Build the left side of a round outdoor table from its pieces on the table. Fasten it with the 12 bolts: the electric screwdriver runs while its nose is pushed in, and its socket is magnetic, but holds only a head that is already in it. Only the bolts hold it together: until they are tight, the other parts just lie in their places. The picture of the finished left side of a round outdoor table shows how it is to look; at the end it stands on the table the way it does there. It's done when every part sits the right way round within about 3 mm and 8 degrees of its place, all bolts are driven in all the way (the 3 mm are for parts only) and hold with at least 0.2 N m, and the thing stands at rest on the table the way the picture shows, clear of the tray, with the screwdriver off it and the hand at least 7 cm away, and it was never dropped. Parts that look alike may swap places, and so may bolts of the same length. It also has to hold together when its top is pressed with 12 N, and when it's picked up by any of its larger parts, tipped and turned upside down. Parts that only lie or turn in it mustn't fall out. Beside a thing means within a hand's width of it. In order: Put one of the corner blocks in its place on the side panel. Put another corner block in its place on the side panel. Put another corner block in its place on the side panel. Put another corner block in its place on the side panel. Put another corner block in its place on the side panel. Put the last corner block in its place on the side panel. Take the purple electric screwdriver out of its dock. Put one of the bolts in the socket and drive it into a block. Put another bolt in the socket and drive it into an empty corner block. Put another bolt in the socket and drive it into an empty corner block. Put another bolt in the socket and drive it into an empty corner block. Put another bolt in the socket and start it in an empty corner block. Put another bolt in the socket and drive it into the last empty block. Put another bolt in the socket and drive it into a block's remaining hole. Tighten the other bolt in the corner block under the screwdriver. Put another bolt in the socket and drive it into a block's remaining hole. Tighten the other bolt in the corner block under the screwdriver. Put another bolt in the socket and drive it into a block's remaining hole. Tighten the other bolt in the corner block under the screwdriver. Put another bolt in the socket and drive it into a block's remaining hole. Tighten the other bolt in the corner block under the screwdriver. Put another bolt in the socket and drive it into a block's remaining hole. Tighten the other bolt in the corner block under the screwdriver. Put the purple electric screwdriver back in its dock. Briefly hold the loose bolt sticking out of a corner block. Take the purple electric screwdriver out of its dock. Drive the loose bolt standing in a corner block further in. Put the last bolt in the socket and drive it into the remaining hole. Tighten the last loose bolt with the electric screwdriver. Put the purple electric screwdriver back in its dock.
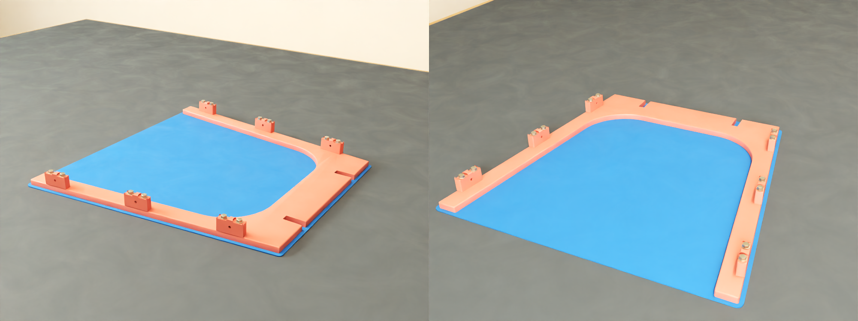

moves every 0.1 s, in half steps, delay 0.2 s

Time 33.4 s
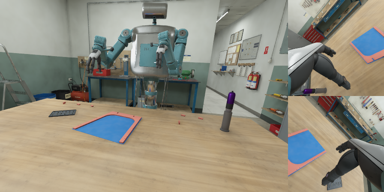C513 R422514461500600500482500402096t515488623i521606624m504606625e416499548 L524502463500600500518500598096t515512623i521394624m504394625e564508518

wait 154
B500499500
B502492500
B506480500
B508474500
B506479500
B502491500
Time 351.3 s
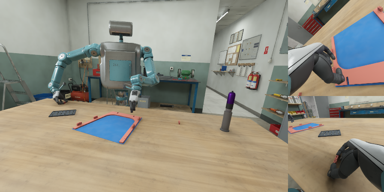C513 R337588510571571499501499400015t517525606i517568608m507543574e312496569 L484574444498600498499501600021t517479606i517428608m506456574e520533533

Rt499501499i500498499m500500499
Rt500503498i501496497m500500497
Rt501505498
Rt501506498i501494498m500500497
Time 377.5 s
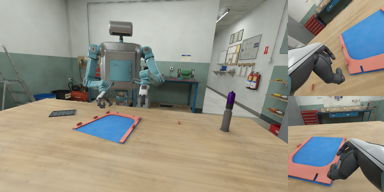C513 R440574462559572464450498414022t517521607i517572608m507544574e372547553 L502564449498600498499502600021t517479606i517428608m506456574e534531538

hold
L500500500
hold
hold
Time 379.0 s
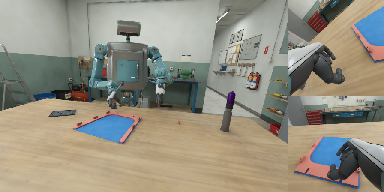C513 R467574455561572467454498411022t517521607i517572608m507544574e399547542 L532562446498600498494502600021t517479606i517428608m506456574e563531537

B523559520
B524562521
B525563521
B525563521
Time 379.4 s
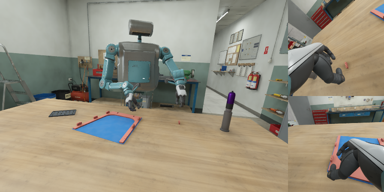C513 R502574449563572471460498408022t517521607i517572608m507544574e429547531 L567562444498600498488502599021t517479606i517428608m506456574e593531537

B524563522
B524561521
B523559520
B522556519
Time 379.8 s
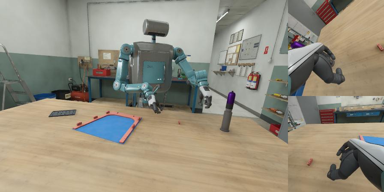C513 R541574445565572475466498406022t517521607i517572608m507544574e462547522 L606562445498600498481501598021t517479606i517428608m506456574e625531539

B520551518
B518546516
B516540514
B514534512
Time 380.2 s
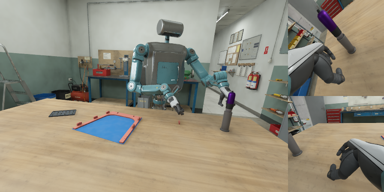C513 R574574444566572479472498404022t517521607i517572608m507544574e490547517 L640562447498600498475501597021t517479606i517428608m506456574e652531542

B511528509
B508521507
B505513504
hold
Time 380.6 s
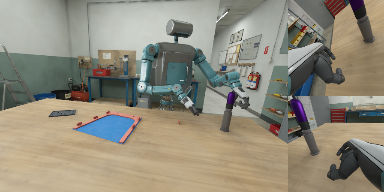C513 R594574444567572481475498403022t517521607i517572608m507544574e506547514 L660562450498600498472501596021t517479606i517428608m506456574e667531544

hold
hold
hold
hold
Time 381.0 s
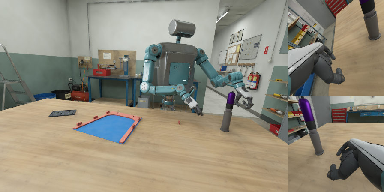C513 R596574444567572482475498403022t517521607i517572608m507544574e507547514 L662562450498600498472501596021t517479606i517428608m506456574e668531545

hold
hold
hold
hold
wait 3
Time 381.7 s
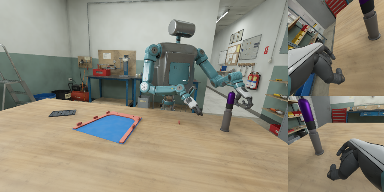C513 R597574444567572482475498403022t517521607i517572608m507544574e507547514 L662562450498600498472501596021t517479606i517428608m506456574e668531545

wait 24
R494500501t500501500i500499500
R483498501
R466498502500498500500
R447498504
R425500505500496500500
R408500506501496497500e404474505
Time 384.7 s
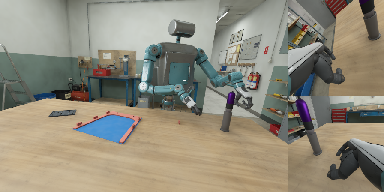C513 R591574445567572482476498403020t517522607i517571608m507544574e500546515 L662562450498600498472501596021t517479606i517428608m506456574e668531545

R400502507501496497500
R397508509499494498500
R406512509
R417514506502496499500
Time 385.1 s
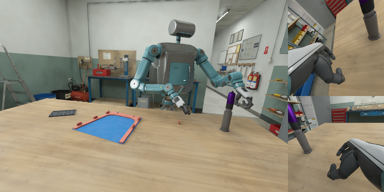C513 R572574446568571484479499402020t517522607i517571608m507544574e479539518 L662562450498600498472501596021t517479606i517428608m506456574e668531545

R436512504
R457508502500498500500
R478504501
R491502500
